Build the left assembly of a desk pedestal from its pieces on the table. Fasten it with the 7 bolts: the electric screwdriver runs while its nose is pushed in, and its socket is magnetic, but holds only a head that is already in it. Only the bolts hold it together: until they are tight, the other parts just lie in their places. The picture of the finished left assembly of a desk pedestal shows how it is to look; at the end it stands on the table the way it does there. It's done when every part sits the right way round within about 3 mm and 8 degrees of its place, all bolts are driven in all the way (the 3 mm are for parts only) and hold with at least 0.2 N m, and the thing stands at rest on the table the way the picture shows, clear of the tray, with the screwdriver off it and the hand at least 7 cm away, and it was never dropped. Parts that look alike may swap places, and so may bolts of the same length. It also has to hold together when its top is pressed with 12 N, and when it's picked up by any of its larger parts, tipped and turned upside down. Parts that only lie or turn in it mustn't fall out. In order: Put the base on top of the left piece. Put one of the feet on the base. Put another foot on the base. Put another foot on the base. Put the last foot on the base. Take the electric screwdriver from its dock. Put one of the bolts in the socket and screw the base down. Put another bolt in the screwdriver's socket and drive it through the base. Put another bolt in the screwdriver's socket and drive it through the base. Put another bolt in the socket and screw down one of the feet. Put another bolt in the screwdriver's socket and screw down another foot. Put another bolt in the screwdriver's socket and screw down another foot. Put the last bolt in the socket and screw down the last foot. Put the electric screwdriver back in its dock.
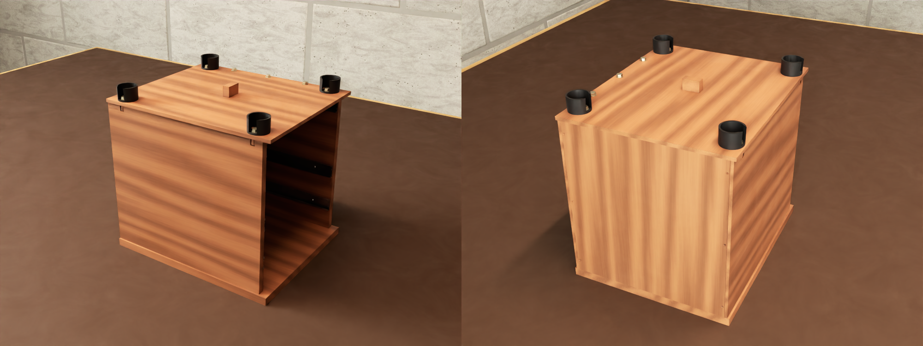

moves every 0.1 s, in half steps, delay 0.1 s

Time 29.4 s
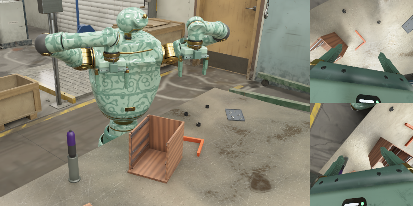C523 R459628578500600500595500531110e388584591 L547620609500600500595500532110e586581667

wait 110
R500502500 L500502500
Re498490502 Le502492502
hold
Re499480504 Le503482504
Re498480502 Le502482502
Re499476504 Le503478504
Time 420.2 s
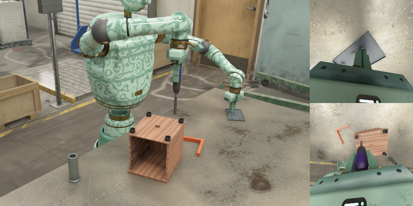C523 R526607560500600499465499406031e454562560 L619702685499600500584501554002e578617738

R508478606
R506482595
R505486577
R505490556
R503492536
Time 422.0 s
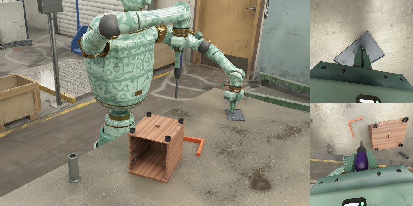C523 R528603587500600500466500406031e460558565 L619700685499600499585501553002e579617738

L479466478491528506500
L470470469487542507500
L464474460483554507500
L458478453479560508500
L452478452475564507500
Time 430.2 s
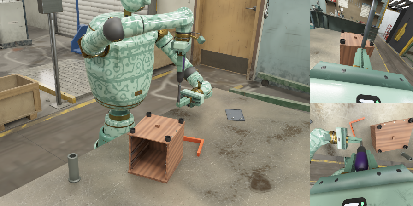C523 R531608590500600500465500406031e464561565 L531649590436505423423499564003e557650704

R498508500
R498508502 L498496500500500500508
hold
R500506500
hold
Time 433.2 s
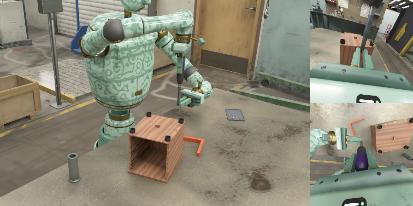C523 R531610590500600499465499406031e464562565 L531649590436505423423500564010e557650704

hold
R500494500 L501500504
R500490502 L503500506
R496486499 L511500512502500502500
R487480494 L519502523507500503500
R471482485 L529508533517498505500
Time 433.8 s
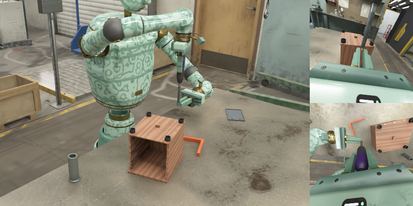C523 R531608590500600500466500406031e464562565 L533649591436505423423498564009e558650705

R453490477 L538516539530496508500
R434500466 L546524546542494516500
R419510459 L550530549553490520500
R415514459 L555534551559488521500
R422512464 L557532550559484521500
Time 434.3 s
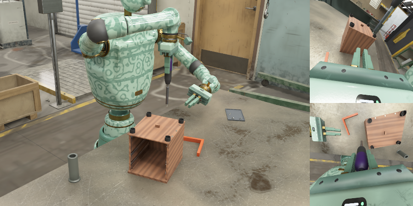C523 R515608581501600500465500406031e450562559 L544655603439524425422467553009e566643715

R439510471 L559534554561480521500
R460506481 L560534556561476521500
R478502490 L560534556559474519500
R489500496 L562534555556470518500
L561532551556468516500
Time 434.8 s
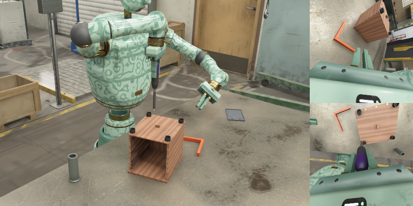C523 R504611576500600500466500406031e435565555 L560665617446552434425434509009e574631724

L559532552556466514500
L559532552555462512500
L561532553553458510500
L562530555551456509500
L560530558548454507500
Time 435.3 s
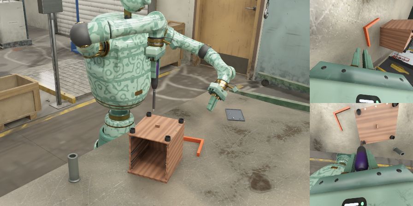C523 R503611575500600500465500406031e435565555 L576674631459576449441435451009e579622728

L560530558548452505500
L558530556545452501500
L558530556544450498500
L560530556540448496500
L562528555538444495500
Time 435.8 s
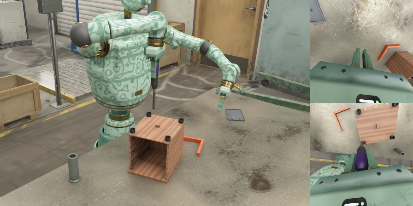C523 R503611575500600500465500406031e435565555 L592682646475592469475463410009e580616729

L560528558537444491500
L560526556535446489500
L559526554532446488500
L552526547526450487500
L540526539520460488500
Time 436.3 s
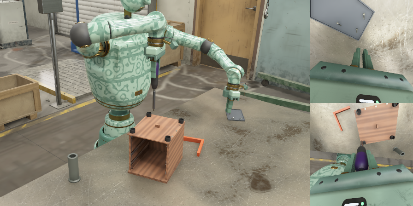C523 R503611576500600500465500406031e435565555 L608690660493599491523493403009e581614728

L526524528515474491500
L513520514507488495500
L505512505504496497500
hold
hold
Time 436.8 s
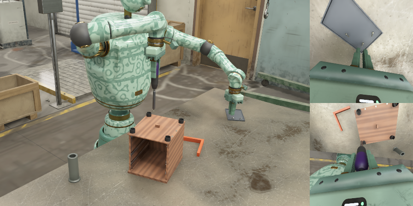C523 R503611576500600500465500406031e435565555 L614695665499600500539500408009e581616726

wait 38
R496498501
R492498500
R488498500
R486500501
R487500498
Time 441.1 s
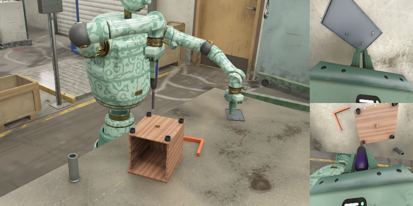C523 R502611575500600500466500406031e434565555 L613695665499600500538500408009e581616726

R487500498e488496500
R488500500
R486498501
R485500499
R489500498
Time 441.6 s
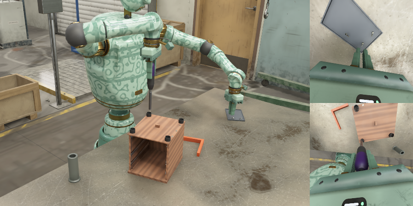C523 R499612575500600500465500406031e430565554 L613695665499600500538500408009e581616725

R494502499
R498504500
R498506500
R498508500
R498508502
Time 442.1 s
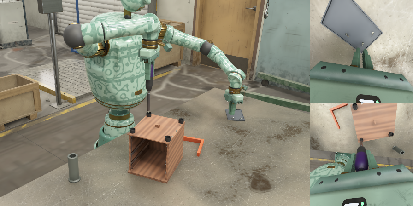C523 R498613575500600499466500406031e429566554 L613695665499600500538500408009e581616725

R498506502
R500506502
R498506502
R496504503
R494500503
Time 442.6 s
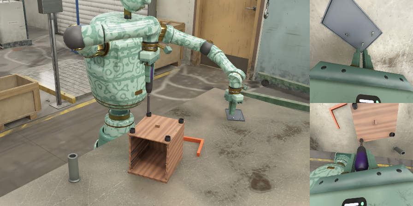C523 R498616575500600500465500406031e429568554 L613695665499600500538500408009e581616725

R494498503
hold
R498498500
hold
hold
R500498502
